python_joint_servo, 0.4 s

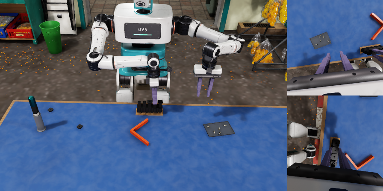R joints 77 3 -87 97 -106 90 2, 369 81 93, 6 7 -100, 100 1 6, 27. L joints 75 63 -61 107 -92 107 42, 432 330 203, 1 0 -100, 0 -100 0, 41. Torso joints 340. Base. Camera 1529 54 1082, -77 -2 -64, -4 100 1
right.servo_j([1.339, 0.047, -1.519, 1.690, -1.858, 1.577, 0.041])
right.gripper.move(0.027)
left.servo_j([1.309, 1.094, -1.061, 1.870, -1.611, 1.866, 0.740])
left.gripper.move(0.041)
torso.move(0.340)
base.move(0.000, 0.000, 0.000)

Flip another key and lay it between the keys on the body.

right.servo_j([1.342, 0.007, -1.519, 1.608, -1.818, 1.601, 0.006])
right.gripper.move(0.000)
left.servo_j([1.309, 1.094, -1.060, 1.869, -1.610, 1.866, 0.739])
